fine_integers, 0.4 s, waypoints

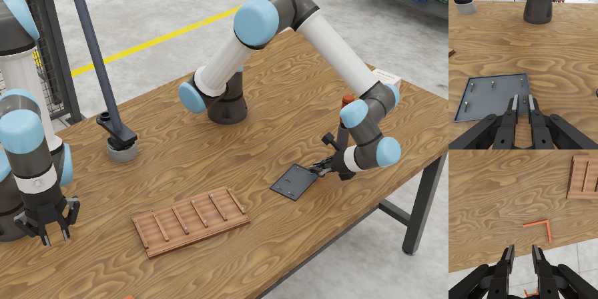R 481 -421 301, 1 0 -100, 27 96 0, 30. L 530 390 51, -76 -7 -64, -10 100 0, 14. Camera 1312 -627 1140, -60 49 -63, 65 76 -2
48087,-42061,30095,4300,31028,-56,3001,53044,38987,5105,1095,-22672,525,1425

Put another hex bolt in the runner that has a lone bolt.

48080,-42052,30098,4297,31029,-57,3001,51961,38705,3113,27,-22669,51,1125
